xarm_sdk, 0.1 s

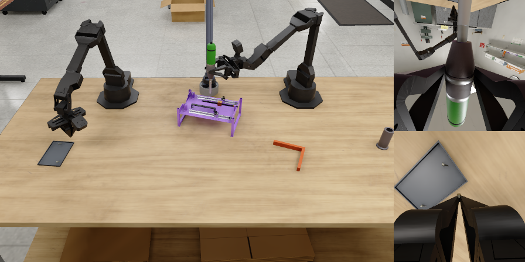R 446 -586 69, -4 -11 -99, -77 64 -4, 2. L 262 -7 275, 39 -92 9, 92 39 0, 36. Camera 1519 -42 956, -78 -1 -63, -1 100 -1
right.set_servo_cartesian([446.3, -585.9, 69.5, -177.9, -6.3, -129.8])
right.set_gripper_position(24)
left.set_servo_cartesian([261.5, -7.1, 274.7, 2.0, 84.6, -64.8])
left.set_gripper_position(466)

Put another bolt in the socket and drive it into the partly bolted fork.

right.set_servo_cartesian([429.1, -546.1, 80.9, -175.7, -13.3, -119.2])
right.set_gripper_position(0)
left.set_servo_cartesian([222.2, -17.9, 288.1, 0.9, 85.2, -70.4])
left.set_gripper_position(335)
